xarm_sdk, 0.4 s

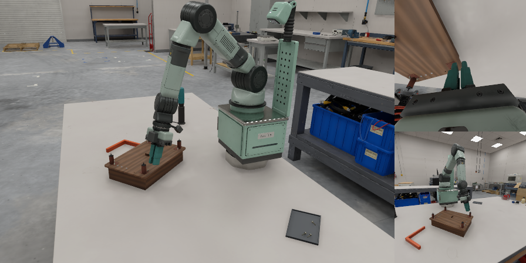R 450 78 111, 28 15 -95, -51 86 -2, 10. Camera 673 1123 659, -33 -87 -37, -94 35 1
arm.set_servo_cartesian([450.3, 78.1, 110.6, -179.0, 18.1, -148.7])
arm.set_gripper_position(91)

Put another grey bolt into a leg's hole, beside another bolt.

arm.set_servo_cartesian([414.4, 153.9, 111.8, -170.7, 14.3, -132.8])
